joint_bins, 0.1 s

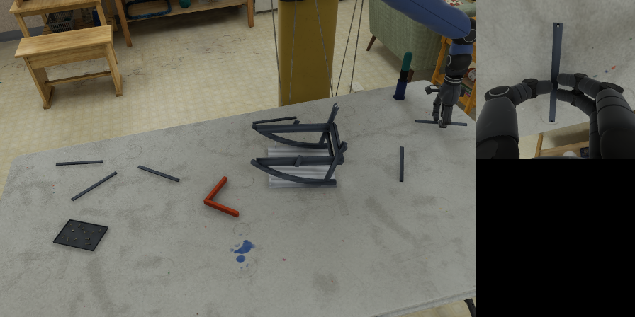R joints 86 -7 -121 64 -60 8 10, 816 191 38, 3 0 -100, -90 43 -3, 5, tips 0 -16 159, 15 11 160, -15 11 160. Torso joints 812. Base. Camera 1898 -788 1038, -74 12 -66, 23 97 -7

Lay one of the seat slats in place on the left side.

135 134 129 140 129 126 122 0 128 128 128 128 128 128 128 128 128 128 128 128 128
